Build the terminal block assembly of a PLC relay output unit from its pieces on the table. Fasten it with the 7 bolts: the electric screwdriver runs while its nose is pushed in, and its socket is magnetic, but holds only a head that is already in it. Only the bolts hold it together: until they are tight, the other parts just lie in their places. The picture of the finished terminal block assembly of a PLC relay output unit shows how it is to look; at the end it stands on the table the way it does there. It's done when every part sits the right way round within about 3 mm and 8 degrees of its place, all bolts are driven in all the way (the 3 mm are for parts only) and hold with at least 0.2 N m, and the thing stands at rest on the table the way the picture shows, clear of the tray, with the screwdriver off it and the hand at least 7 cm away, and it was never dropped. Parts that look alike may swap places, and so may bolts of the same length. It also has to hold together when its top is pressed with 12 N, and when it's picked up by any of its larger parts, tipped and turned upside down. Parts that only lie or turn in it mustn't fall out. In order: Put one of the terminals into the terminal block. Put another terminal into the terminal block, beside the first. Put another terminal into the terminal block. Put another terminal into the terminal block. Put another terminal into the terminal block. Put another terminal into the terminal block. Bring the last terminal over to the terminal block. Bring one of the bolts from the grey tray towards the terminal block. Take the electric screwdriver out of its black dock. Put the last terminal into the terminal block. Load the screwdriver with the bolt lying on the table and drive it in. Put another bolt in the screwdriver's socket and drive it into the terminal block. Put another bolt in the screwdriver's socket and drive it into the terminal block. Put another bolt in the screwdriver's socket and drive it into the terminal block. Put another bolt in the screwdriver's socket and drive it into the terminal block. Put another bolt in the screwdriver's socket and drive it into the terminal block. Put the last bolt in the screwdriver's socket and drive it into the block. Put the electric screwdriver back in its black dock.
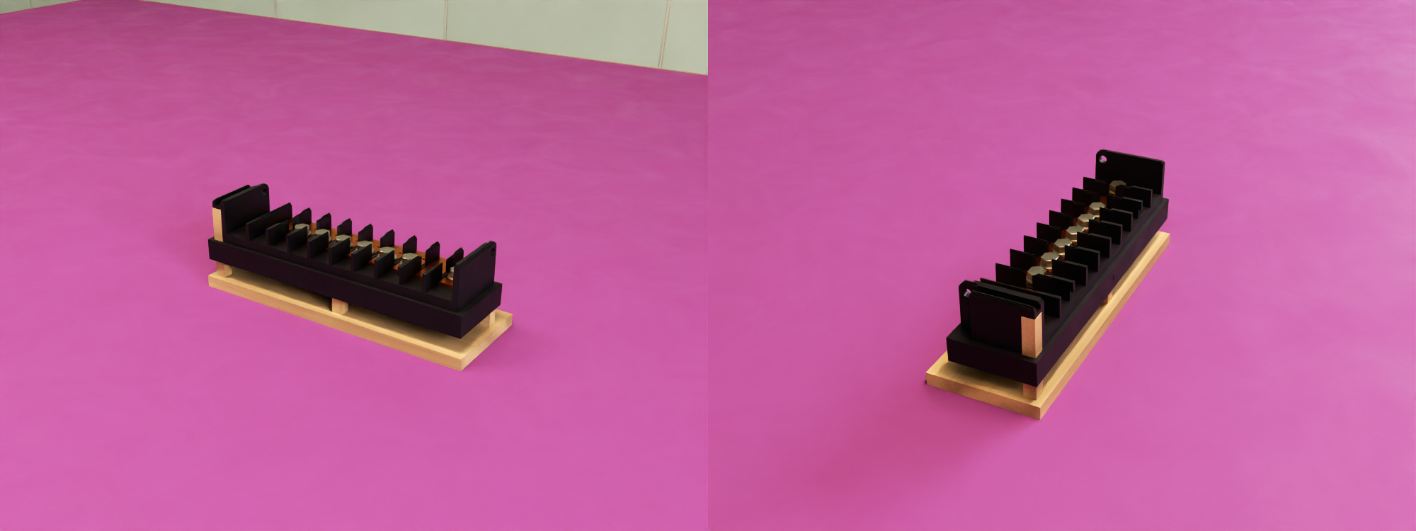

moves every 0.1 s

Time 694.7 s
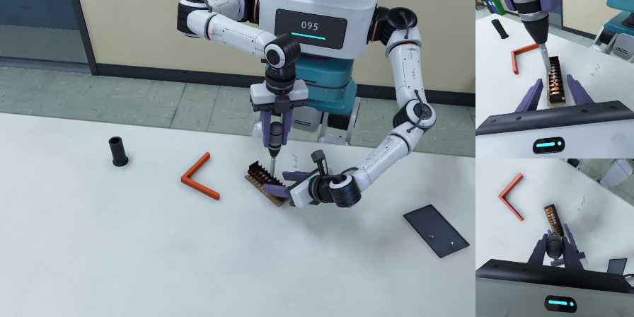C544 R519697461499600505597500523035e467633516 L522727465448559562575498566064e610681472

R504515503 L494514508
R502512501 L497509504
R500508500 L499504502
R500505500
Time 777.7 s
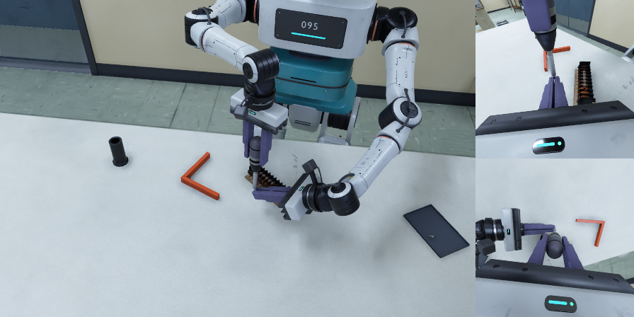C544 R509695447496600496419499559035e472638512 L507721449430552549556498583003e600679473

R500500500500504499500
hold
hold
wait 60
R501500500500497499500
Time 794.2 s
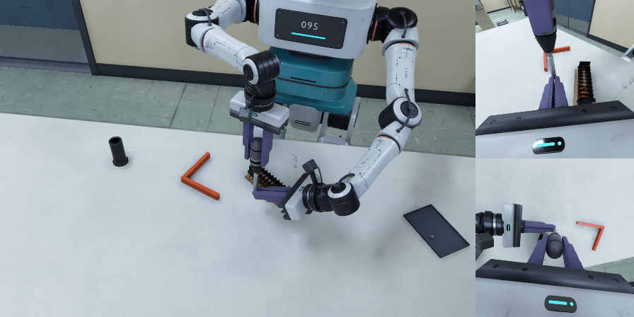C544 R509696447497600495413499549035e472639512 L508721449430552549556498583003e600679473

R500500500500506499500
R501500500500505500500
R501500500500503500500
hold
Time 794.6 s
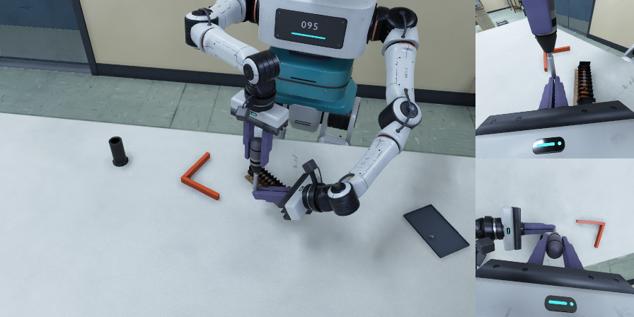C544 R509696447496600496417499555035e472639512 L507721449430552549556498583003e600679473

hold
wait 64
L500500500500500500540
L500500500500500500540
L500500501500500500540
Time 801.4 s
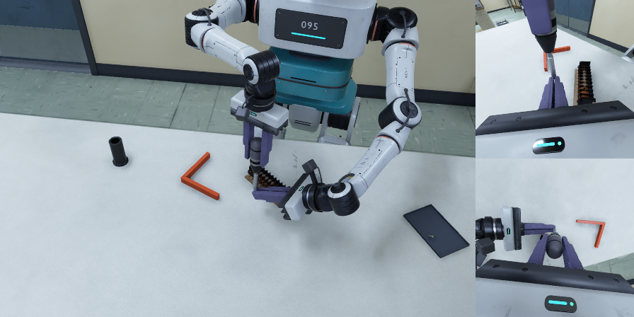C544 R509696447496600496417499556035e472639512 L507721449430552549556498583006e600679473

L500499501500500500540
L501501500500500500536
hold
hold
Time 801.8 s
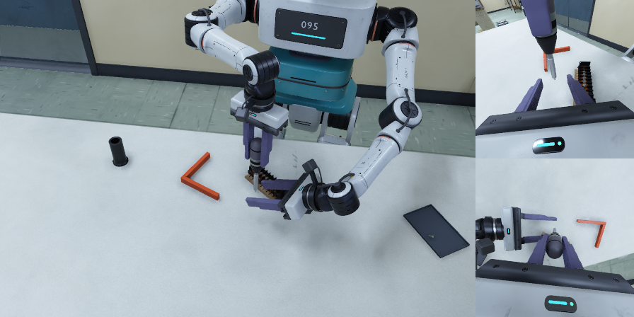C544 R510696447497600496417500555035e472639512 L507721449430552549556498583064e601679473

L501500499
L504500496
R501498501 L509500496500501500500
R502498502 L515500499499503499500
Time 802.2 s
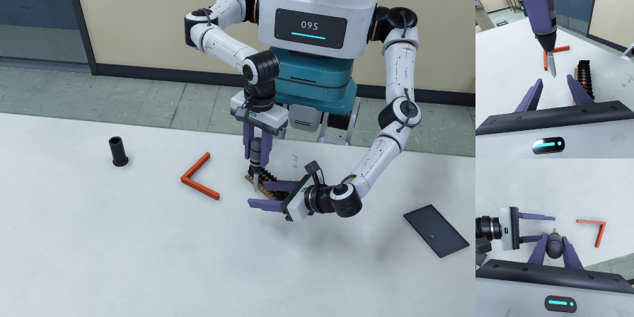C544 R510696447497600496417500556035e472639512 L509721448430552549557498582064e600679472

R507496507 L522499506498507498500
R514494513e497493502 L526498515497511497500
R522493518 L524500524497513497500
R527493521 L519505530498513497500
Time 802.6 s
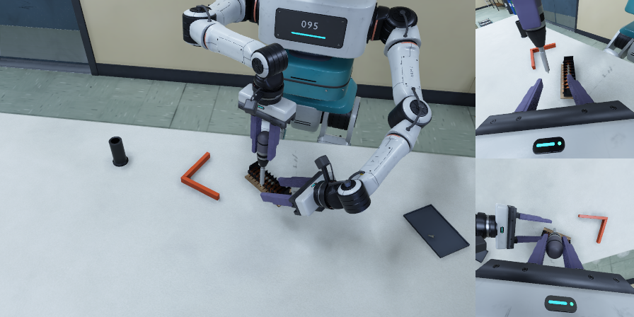C544 R515694452496600495417500556035e471637513 L520721454440557556568499573064e607678471

R525499521 L510512529499510497500
R520507518 L501516523499506499500
R512513512501500499500 L496517517500503500500
R505515506 L494517512
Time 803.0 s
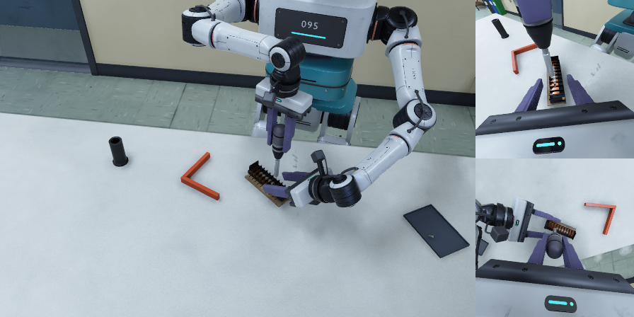C544 R524696459496600495417500555035e470638513 L522726464447559561575498566064e610681473

R502514502 L494513507
R501511501 L497508504
R501508500 L499504502
R500505499
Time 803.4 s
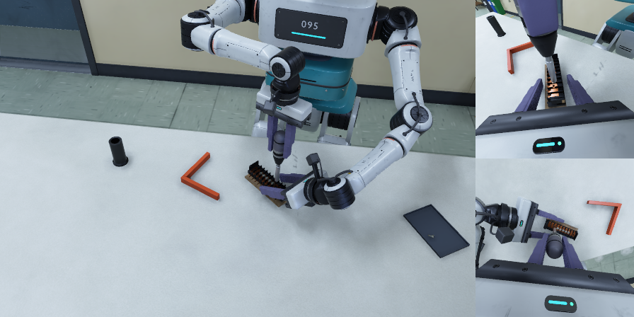C544 R525703460497600496417500556035e470640513 L520731467447559562575498566064e609684473

R500503499
R500501500
hold
hold
L500500500500500500460
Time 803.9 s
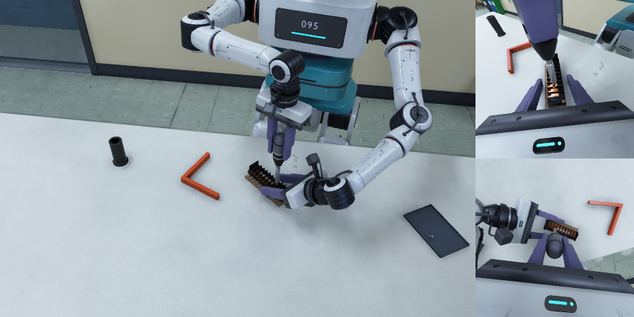C544 R525704460497600496417500556035e470641512 L520731467447559562575498566064e609684473

L500500500500500500460
L500500500500501500460
hold
hold
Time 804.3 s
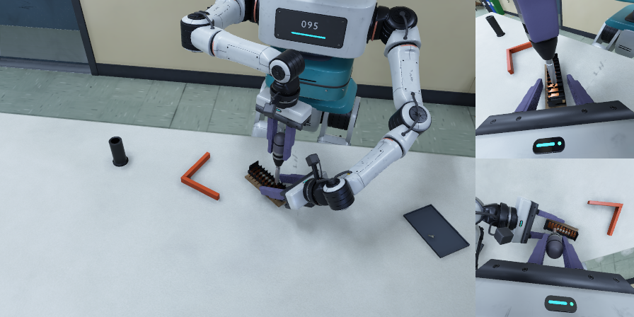C544 R525704460497600496417500556035e470641512 L520731467448559562576498565064e608684473

hold
hold
hold
L500499500500500500460
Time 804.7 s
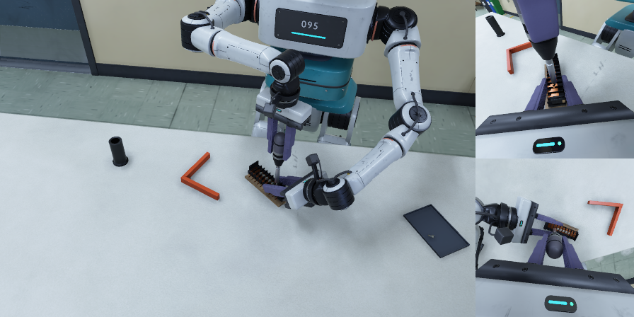C544 R525704460497600496417500556035e470641512 L520731467448559562576498565038e608684473

L500499500500499500490
L500499500500499500490
L500500500500500500490
hold
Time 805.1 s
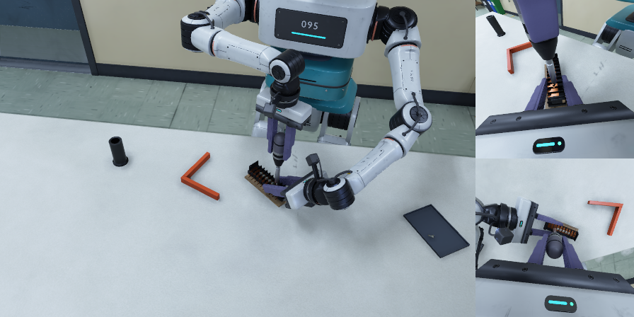C544 R525704460497600496417500556035e470641512 L520731467448559562575498566038e609684473

hold
hold
hold
hold
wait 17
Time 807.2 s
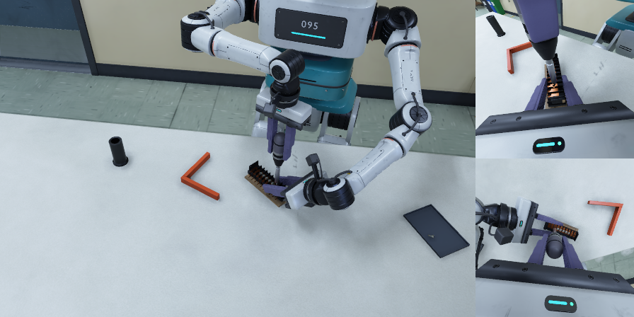C544 R525704460497600496417500556035e470641512 L520731467448559562575498566038e609684473

hold
hold
hold
hold
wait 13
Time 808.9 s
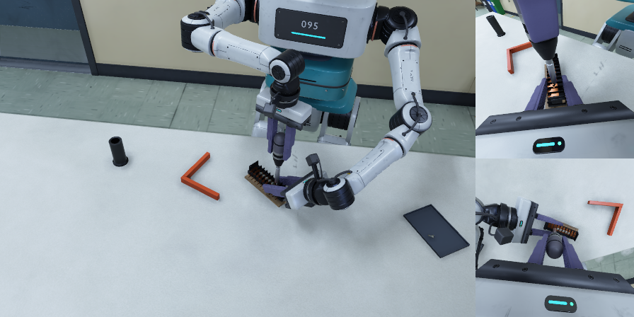C544 R525704460497600496417500556035e470641512 L520731467448559562575498566038e609684473

hold
hold
hold
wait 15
R499500500
